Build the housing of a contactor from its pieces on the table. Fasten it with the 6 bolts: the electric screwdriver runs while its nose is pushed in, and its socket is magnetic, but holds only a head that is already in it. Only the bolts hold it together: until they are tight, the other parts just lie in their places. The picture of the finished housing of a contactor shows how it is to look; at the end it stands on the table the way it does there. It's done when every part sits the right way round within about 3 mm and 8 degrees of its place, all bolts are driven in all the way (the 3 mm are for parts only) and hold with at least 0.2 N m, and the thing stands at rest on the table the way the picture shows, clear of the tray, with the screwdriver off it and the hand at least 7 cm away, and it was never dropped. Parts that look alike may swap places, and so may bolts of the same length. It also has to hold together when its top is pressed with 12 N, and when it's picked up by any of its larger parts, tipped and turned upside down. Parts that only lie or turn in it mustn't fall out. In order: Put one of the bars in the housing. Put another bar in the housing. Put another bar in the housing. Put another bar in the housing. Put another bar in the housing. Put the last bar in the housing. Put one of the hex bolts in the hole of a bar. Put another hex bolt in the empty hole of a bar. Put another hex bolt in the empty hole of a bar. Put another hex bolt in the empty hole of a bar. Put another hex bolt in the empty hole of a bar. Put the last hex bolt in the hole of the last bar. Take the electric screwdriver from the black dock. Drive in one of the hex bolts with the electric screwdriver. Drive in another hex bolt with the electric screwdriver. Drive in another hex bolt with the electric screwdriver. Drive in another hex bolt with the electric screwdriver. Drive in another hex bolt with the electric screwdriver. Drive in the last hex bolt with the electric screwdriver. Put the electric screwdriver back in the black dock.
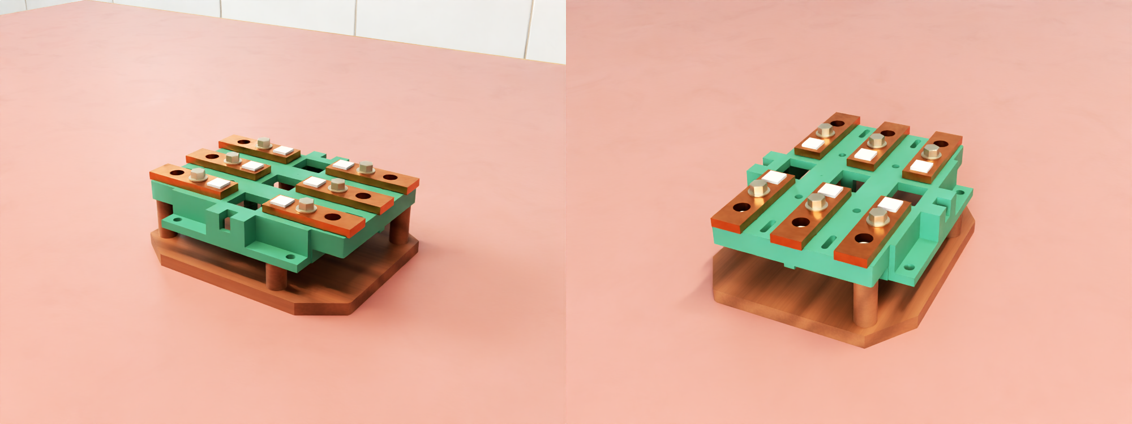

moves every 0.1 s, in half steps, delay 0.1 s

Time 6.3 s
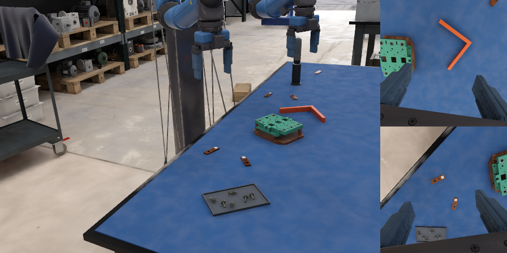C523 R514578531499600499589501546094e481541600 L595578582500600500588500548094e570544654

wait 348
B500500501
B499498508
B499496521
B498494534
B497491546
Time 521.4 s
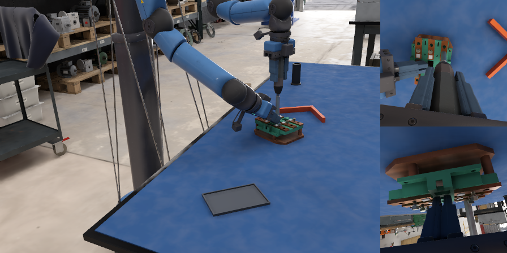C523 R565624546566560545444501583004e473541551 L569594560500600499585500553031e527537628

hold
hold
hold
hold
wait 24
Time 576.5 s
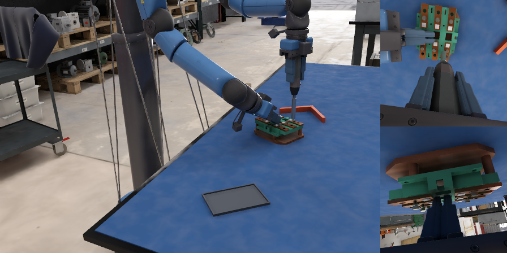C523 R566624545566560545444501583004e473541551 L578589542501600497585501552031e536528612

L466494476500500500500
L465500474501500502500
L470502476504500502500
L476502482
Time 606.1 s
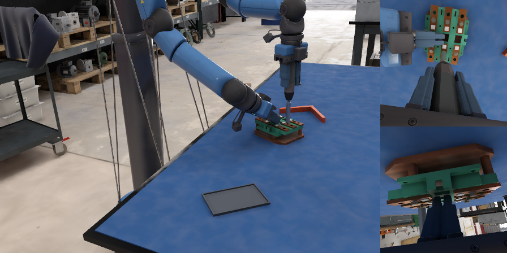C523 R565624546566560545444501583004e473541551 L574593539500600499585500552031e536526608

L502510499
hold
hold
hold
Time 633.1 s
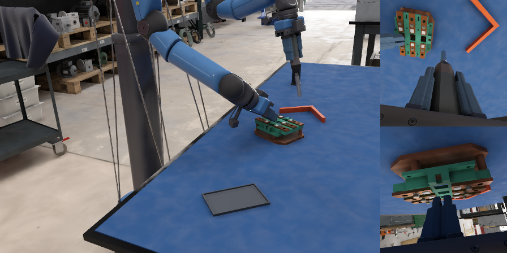C523 R561620543565563542443504582004e465543556 L585577572516597482582497557031e524541641

R458478443455496502500 L527494593503490498500
R451482426443494505500 L527500593504490500500
R447488415437494511500 L528502594505488501500
R445496407435494516515 L530502598505488501500
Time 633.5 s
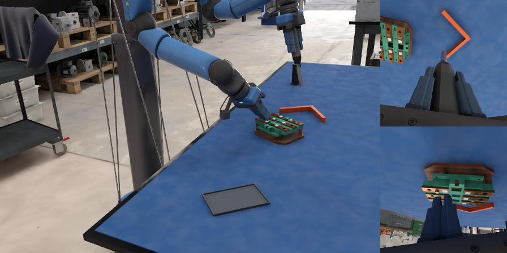C523 R553616531563574523440528575004e457543561 L591576590518597484578496562031e520542646

R442502406436492520500 L532500597505486501500
R441508412440492525531 L533498594505486501500
R444510421448492525500 L533498594506486503500
R453506433457494522529 L531500595506484503500
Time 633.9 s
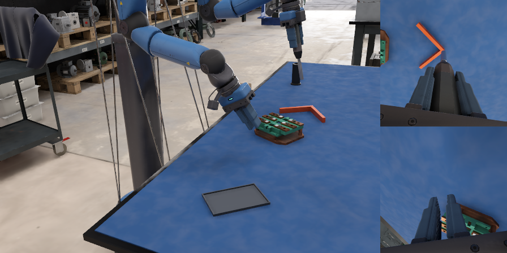C523 R540616511551585488430549553021e452543565 L597577612518598489572495570031e519543651

R465504451470496517500 L530502598506484503500
R479504471482498513500 L529502599505486504500
R489504485491498508500 L528500597506486506500
L527498595506484506500
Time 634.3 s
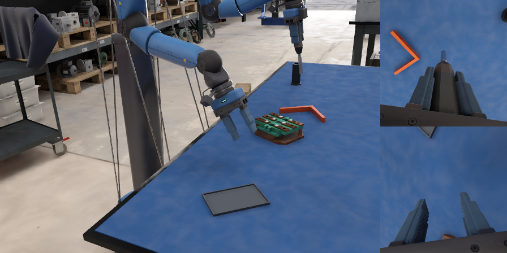C523 R532617500540586469422550538050e451543566 L604577633515599495563494577031e520542652

L528498594504484507500
L529502596503486510500
L528504594501488511500
L526504591501490511500
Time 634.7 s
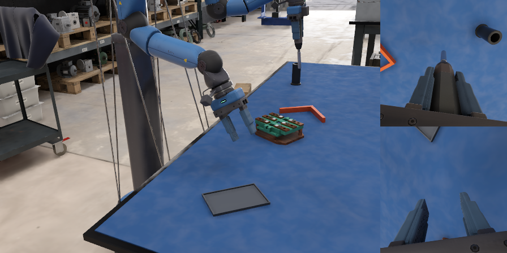C523 R532617499539586468421549537050e451543566 L610577654509600499555496584031e528541655

L526504586502490508500
L525502580501492506500
L522498568501496506500
L519494558500498504500
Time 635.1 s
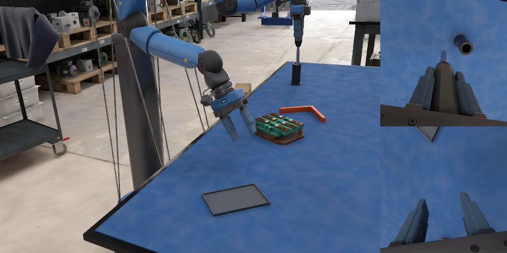C523 R532617499539586468421549537050e451543566 L615579673503600499549499587031e537539660

L515494547
L511496535
L506498522
L502498512
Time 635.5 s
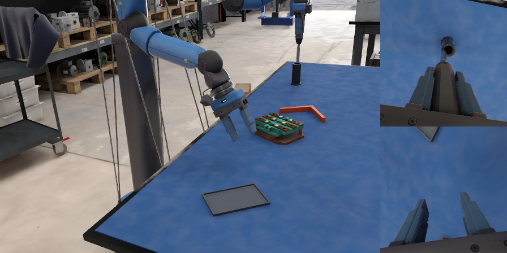C523 R532617499539586468421549537050e451543566 L619578684501600499548501588031e543536664

L501496506
L502496503
hold
hold
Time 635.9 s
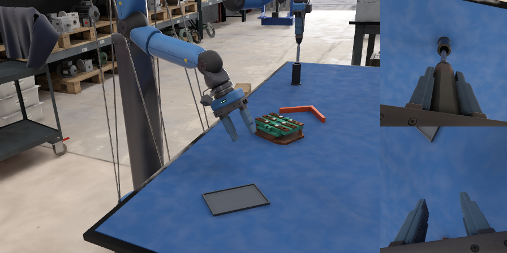C523 R532617499539586468421549537050e451543566 L620578686501600499548500588031e544536665

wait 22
L498498501
L497498502
L494506501
L493516499
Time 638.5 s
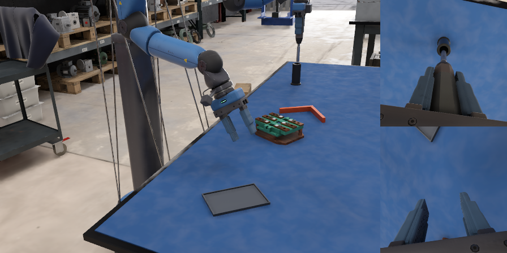C523 R532617499539586468421549537050e451543566 L619579687501600499548500588031e544536665

L494530501
L497548499
L499560498
L500564500
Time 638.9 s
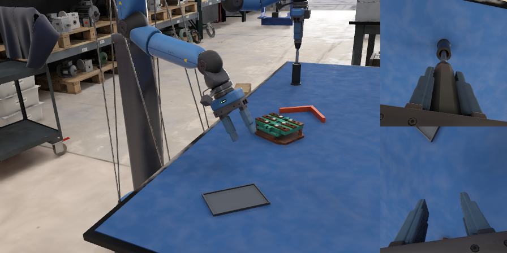C523 R532617499539586468421549537050e451543566 L618588687500600499548501588031e542537664

L501558502
L498548501
L498534501
L498522501
